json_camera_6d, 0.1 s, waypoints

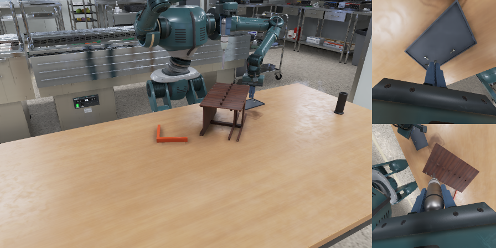R 174 -413 1274, 1 89 45, 41 41 -82, 34. L 368 -160 1608, 3 83 56, -94 -17 30, 2. Base. Camera 621, 0 -89 -45
{"right": {"position": [0.174, -0.413, 1.274], "rotation": [0.913, -0.194, 0.358, 0.407, 0.409, -0.817], "gripper": 0.034}, "left": {"position": [0.368, -0.160, 1.608], "rotation": [-0.337, 0.537, -0.773, -0.941, -0.166, 0.296], "gripper": 0.002}, "base": [0.000, 0.000, 0.000]}

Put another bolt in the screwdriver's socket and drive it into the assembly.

{"right": {"position": [0.174, -0.416, 1.275], "rotation": [0.987, -0.082, 0.135, 0.158, 0.443, -0.883], "gripper": 0.000}, "left": {"position": [0.358, -0.223, 1.576], "rotation": [-0.541, 0.374, -0.754, -0.820, -0.433, 0.373], "gripper": 0.000}, "base": [0.000, 0.000, 0.000]}
